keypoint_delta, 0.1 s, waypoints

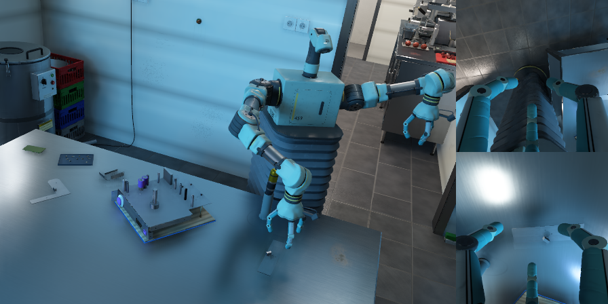R 311 938 1246, 2 100 2, -84 3 -54, 98, tips 0 -61 147, 48 28 147, -47 27 147. L 837 664 1589, 0 100 1, -1 1 -100, 55, tips 0 36 146, 31 -18 147, -31 -18 147. Base. Camera 1025, 5 46 89, 99 -11 0

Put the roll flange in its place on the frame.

R467545490490503448503497545t500510500i488492497m513492494 L500500500499499497499499506t500500500i500499499m500500500 B500500500
